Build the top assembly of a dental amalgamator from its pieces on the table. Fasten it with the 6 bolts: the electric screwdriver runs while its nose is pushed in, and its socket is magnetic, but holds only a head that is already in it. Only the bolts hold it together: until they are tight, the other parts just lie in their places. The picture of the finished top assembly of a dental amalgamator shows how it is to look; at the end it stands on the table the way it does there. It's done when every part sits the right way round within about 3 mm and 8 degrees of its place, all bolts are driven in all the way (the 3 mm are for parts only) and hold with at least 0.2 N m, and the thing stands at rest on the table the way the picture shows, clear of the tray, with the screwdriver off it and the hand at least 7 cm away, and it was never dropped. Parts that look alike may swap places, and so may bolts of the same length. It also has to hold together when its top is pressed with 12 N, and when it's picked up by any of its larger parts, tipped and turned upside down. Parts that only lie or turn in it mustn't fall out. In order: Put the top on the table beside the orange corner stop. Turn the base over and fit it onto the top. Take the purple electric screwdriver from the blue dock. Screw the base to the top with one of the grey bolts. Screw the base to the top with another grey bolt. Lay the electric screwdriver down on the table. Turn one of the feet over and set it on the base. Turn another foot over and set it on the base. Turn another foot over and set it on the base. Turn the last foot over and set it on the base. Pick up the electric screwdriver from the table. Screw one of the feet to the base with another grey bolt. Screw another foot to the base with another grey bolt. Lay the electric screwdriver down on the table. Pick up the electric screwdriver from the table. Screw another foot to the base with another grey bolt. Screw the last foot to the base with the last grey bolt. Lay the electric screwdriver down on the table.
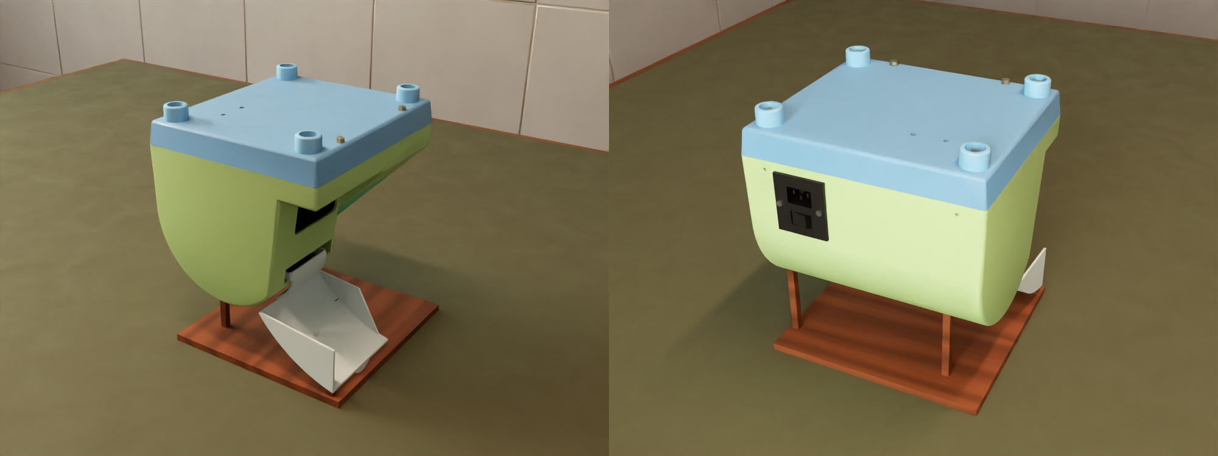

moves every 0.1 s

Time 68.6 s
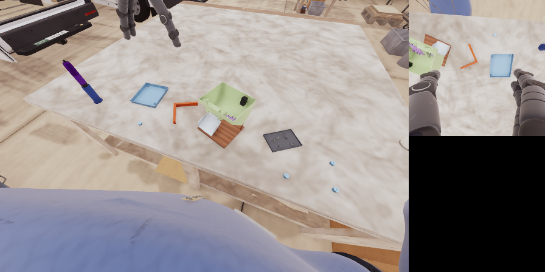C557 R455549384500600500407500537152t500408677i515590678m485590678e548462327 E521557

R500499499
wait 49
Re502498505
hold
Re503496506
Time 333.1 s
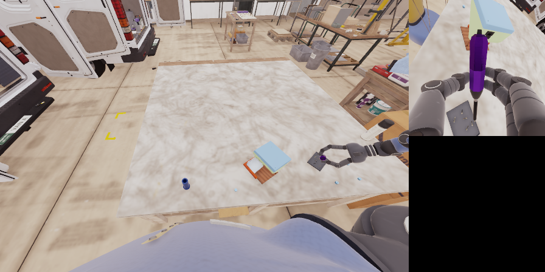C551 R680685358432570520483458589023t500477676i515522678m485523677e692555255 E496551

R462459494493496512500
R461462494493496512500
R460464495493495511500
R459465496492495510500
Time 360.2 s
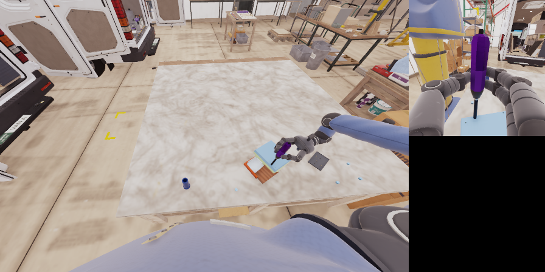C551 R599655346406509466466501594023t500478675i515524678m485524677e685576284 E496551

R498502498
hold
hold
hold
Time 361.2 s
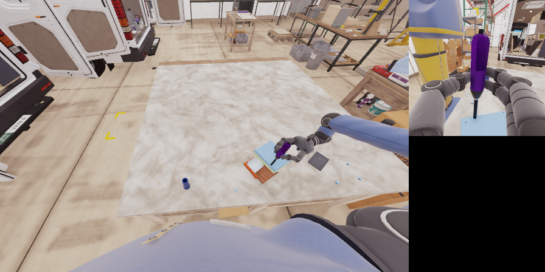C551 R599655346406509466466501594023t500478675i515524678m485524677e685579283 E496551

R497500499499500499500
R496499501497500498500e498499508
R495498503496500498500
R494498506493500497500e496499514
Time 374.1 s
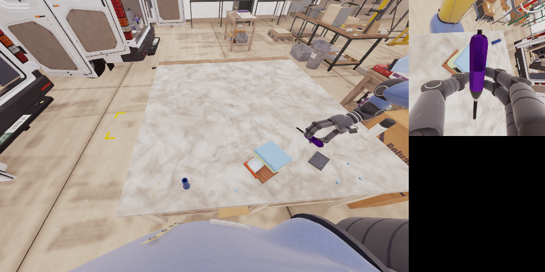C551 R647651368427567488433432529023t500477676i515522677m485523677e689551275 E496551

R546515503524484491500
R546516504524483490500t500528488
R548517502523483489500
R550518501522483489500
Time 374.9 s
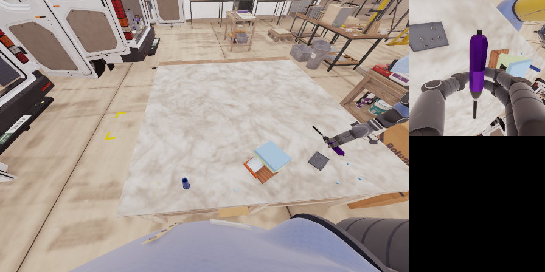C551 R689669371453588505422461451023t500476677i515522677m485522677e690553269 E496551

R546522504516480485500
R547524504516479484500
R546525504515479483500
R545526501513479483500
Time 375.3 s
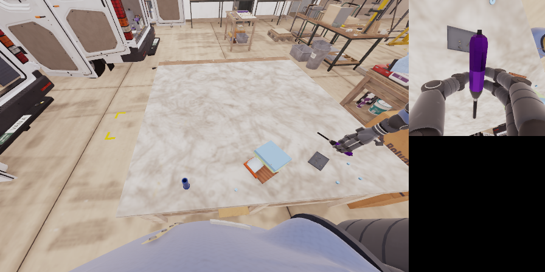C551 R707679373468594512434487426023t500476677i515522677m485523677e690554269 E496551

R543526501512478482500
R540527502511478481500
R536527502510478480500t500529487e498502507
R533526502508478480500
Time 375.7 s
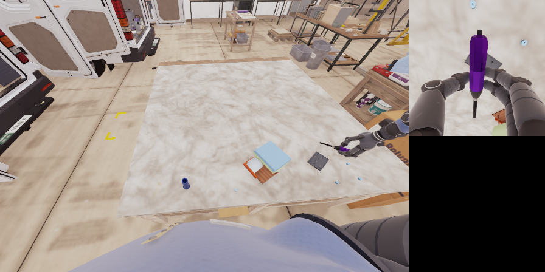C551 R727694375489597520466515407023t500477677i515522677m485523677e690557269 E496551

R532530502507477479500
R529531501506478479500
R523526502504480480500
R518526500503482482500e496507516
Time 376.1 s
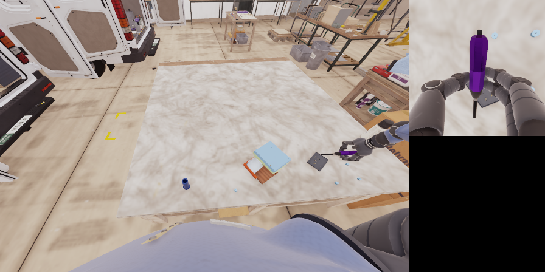C551 R740708376510596525504525403023t500477677i515522677m485523677e689560272 E496551

R511525500502486486500
R507523499501490489500
R503520499501494493500e496516515
R501516499
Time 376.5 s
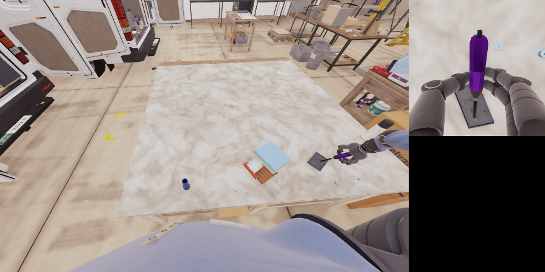C551 R744717376519594528520524405023t500477677i515522677m485523677e688561277 E496551

R499511499501499499500e496516510
R498505499500500499500
R498504496
hold
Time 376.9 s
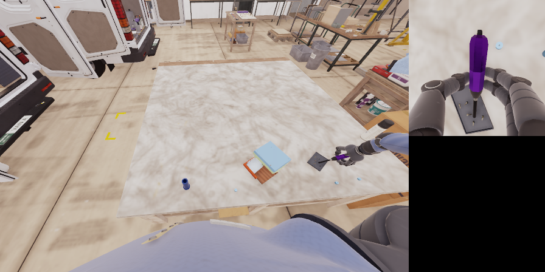C551 R743721376519594528520524405023t500477677i515522677m485523677e687565278 E496551

hold
R499497499
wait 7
Ri500478492
hold
Rm500478492
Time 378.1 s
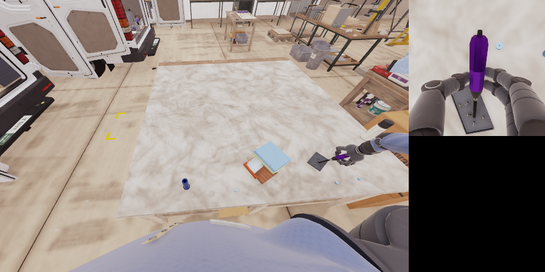C551 R744721376519594528520524405023t500477677i515522677m485523677e687565278 E496551

hold
hold
hold
Ri500477491m500478491
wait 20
Rt500529486
hold
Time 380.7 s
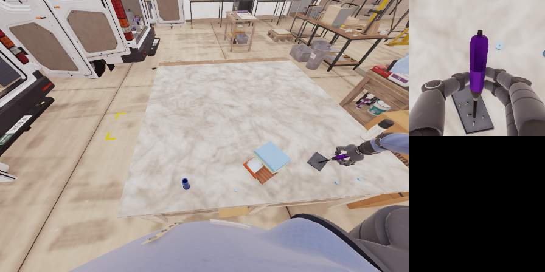C551 R744721376519594528520524405023t500477676i515522678m485523677e687565278 E496551

hold
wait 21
Rm500478492
hold
hold
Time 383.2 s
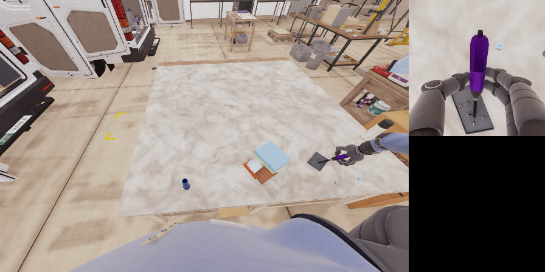C551 R744721376519594528520524405023t500477676i515523678m485523677e687565278 E496551

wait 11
R498497499
R497498499
R495499499500499501500
R494500499
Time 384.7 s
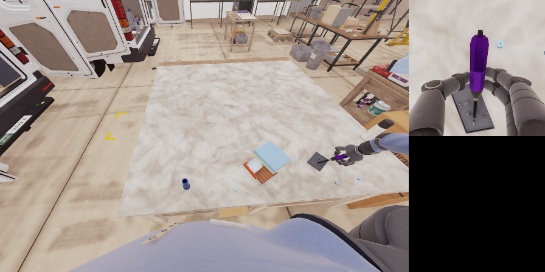C551 R742722376518594528521524405023t500477676i515523678m485523677e687565278 E496551

R494501499500499501500
R493502499500499502500
R494501499
R495500499
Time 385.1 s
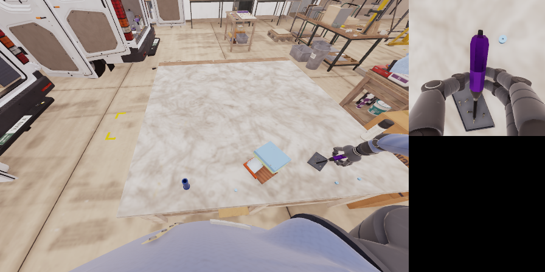C551 R740724376516595528521524405023t500477676i515523678m485523677e687566279 E496551

R495499499i500477491
R495498499
R495498499t500528487
R495497498
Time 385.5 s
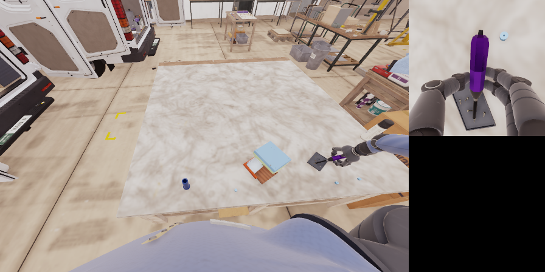C551 R738724376516595528521524405023t500477676i515523678m485523677e687566279 E496551

R494497498
R493497498501499500500
R491497498
R490497496
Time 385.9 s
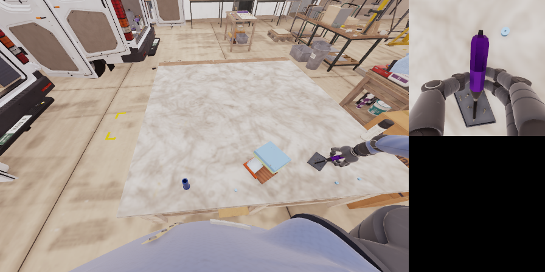C551 R736724376515594529522525406023t500477676i515523678m485523677e687566277 E496551

R490497496501501500500
R491497494501503500500
R494497492501505500500
R497497490500508500500
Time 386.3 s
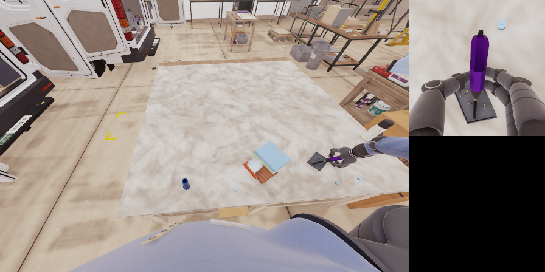C551 R733724373517594529517526405023t500477676i515523678m485523677e688565275 E496551

R498497489500509500500
R499496489500509500500
R498496488500509500500
R497496489500509500500
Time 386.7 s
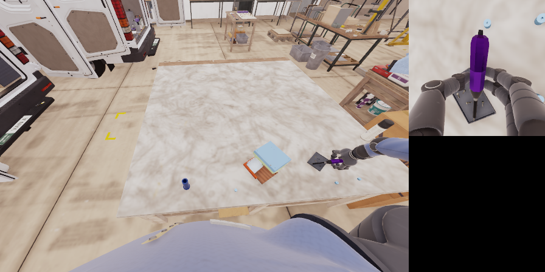C551 R733724369520594526504526404023t500477676i515523678m485523677e689564272 E496551

R497497489500509499500
R496498489500510499500
R496498489500510500500
R496498489500509500500
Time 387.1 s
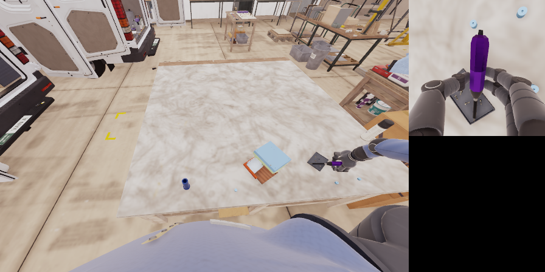C551 R732724365524594524491526404023t500477676i515523678m485523677e689563270 E496551

R495498489500509500500
R495497490500509500500
R494497490500509500500
R494498490500509500500
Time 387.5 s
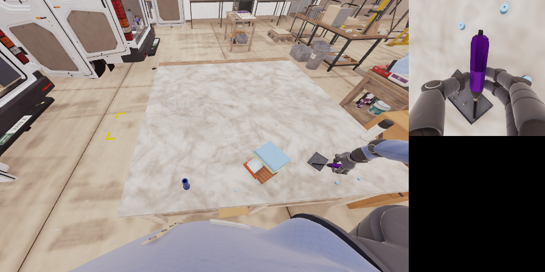C551 R730724361527594520477527406023t500477676i515523678m485523677e690563268 E496551

R493498490500509500500
R493497491500509499500
R492497491500509499500
R492497491500509500500
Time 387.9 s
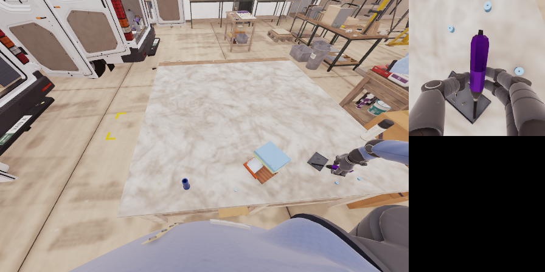C551 R727724357530594517465527410023t500477676i515523678m485523677e690562267 E496551

R492498491500509500500
R492498492500509500500
R492497494500507500500
R494497495500505499500
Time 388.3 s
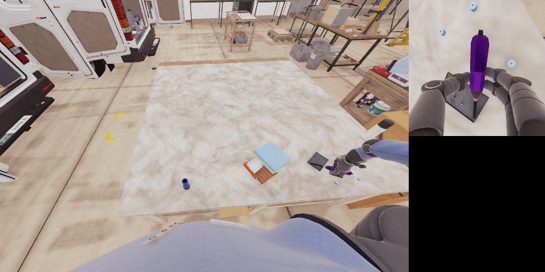C551 R724724355531594514455527415023t500477676i515523678m485523677e690562267 E496551

R495497495499504499500
R495497496499504500500
R495497497500504500500
R495497497500503500500
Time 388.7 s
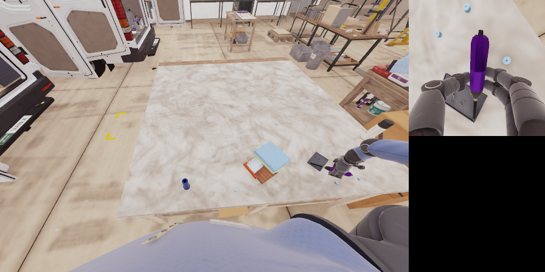C551 R723724353532594512450527418023t500477676i515523678m485523677e690562267 E496551

R496497498500502500500
R497497499
R497498499502500498500
R498498499504499496500
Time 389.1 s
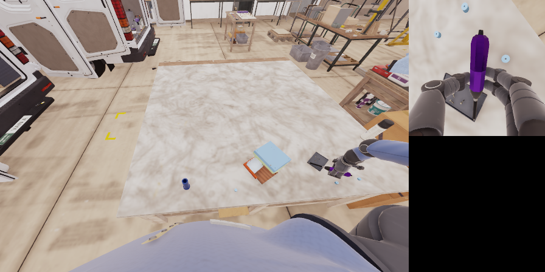C551 R722724353534593513449530419023t500477676i515523678m485523677e690562267 E496551

R498497498
hold
R499498500497501503500
R500498501492503506500
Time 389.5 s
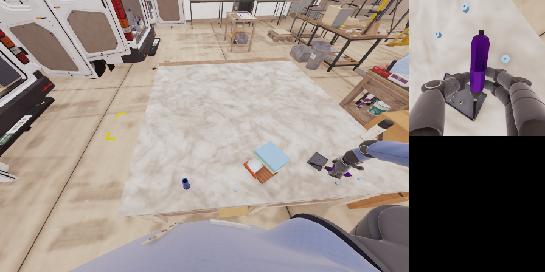C551 R722725353532594511448528419023t500477676i515523678m485523677e690562267 E496551

R500496501491504506500
R501495500492503505500
R503495497495502503500
R505494495
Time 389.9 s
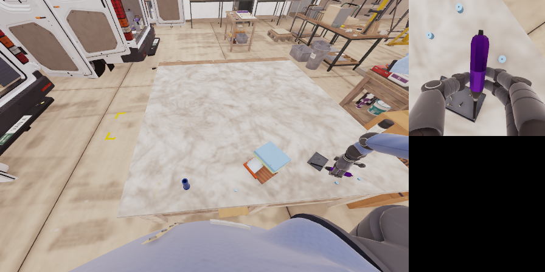C551 R723724352526596501444517419023t500477676i515523678m485523677e689564272 E496551

R504494494
R503494495
hold
hold
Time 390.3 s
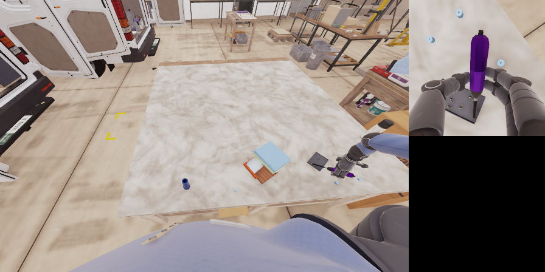C551 R725723351527596501444517419023t500477676i515523678m485523677e689563271 E496551

hold
hold
hold
hold
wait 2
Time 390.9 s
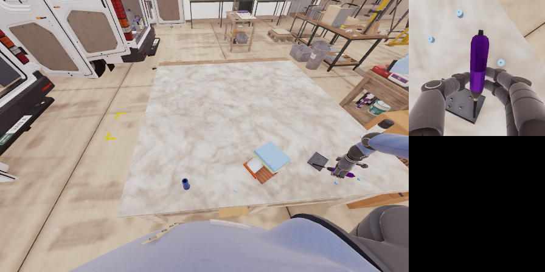C551 R725723351527596501444517419023t500477676i515523678m485523677e689563271 E496551

hold
hold
Ri500476490
hold
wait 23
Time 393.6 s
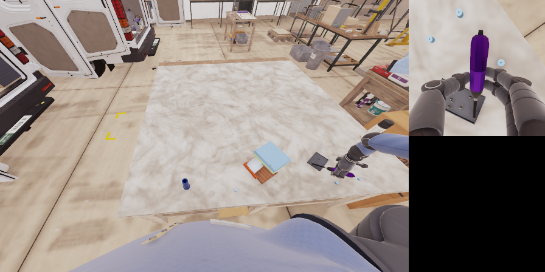C551 R725723351527596501444517419023t500477676i515523678m485523677e689563271 E496551

hold
hold
hold
hold
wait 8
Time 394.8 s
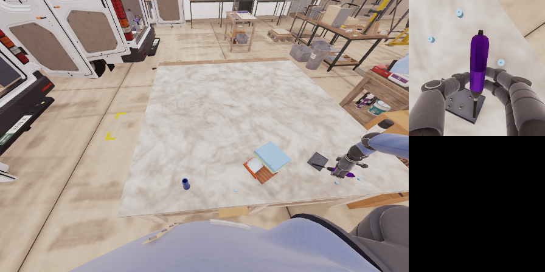C551 R725723351527596501444517419023t500477676i515523678m485523677e689563271 E496551

hold
hold
hold
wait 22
R499495499
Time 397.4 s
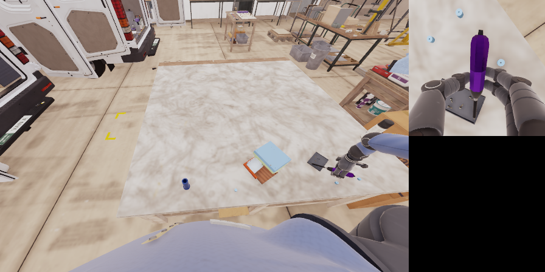C551 R725723351527596501444517419023t500477676i515523678m485523677e689563271 E496551

R499492499
R496487500501502502500
R493483501503505503500
R487479503504509506500
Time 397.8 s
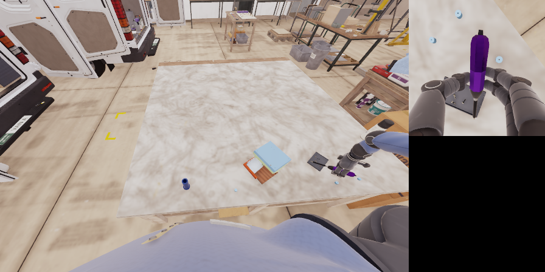C551 R723718352524597503439517422023t500477676i515523678m485523677e690562268 E496551

R481477504505513509500
R474476506506518512500
R468477508506522515500
R462477508506523517500
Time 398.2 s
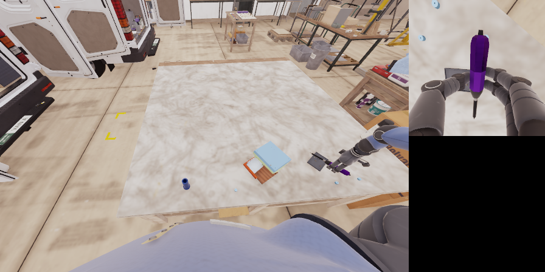C551 R711709355507600507418510444023t500477676i515523678m485523677e691558262 E496551

R458476509505524518500
R456474507503524518500
R454474507502523519500
R452473507500522519500
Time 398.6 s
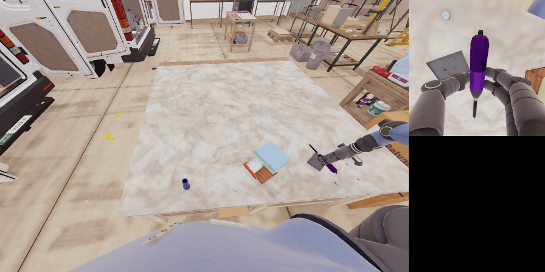C551 R692700359485598514404489475023t500477676i515523678m485523677e692556256 E496551

R452472506499521519500
R451471507497521519500
R450472506496520520500
R451472506495519519500
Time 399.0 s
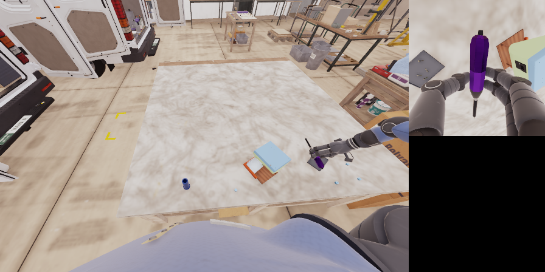C551 R671688362464592517407463505023t500477676i515523678m485523677e693554252 E496551

R451472505493518519500e500503498
R451472505492516519500
R451471506491516519500
R452470506490515519500
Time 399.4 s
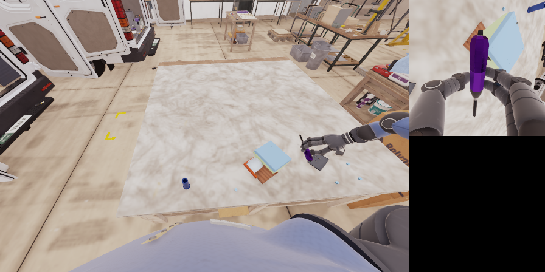C551 R651676365446582518425443533023t500477676i515522677m485523677e693553250 E496551

R452472505488514519500
R451472504487513519500
R450472504486513519500
R450472503484512520500
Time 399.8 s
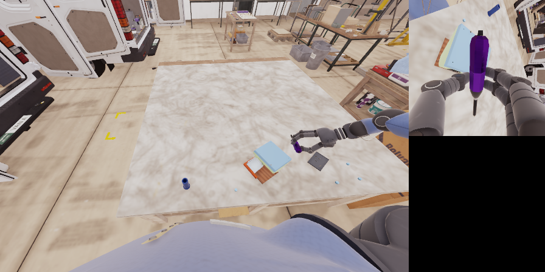C551 R630664368429569516450435558023t500477676i515522677m485523677e693553251 E496551

R451472502483511520500
R453472501481510519500
R454473501479509519500i500477491
R455475500478507519500e498503521
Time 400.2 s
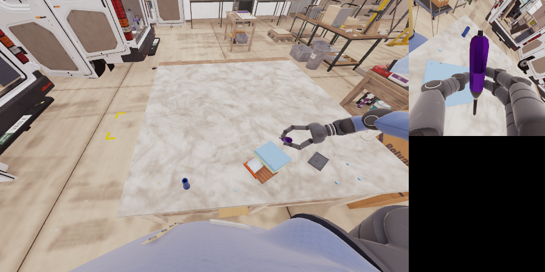C551 R610653369414551510477446581023t500477676i515522677m485523677e692554255 E496551

R457477499477505519500
R460479497475504518500
R463482495474502517500m500478491e496507523
R470485494476500515500
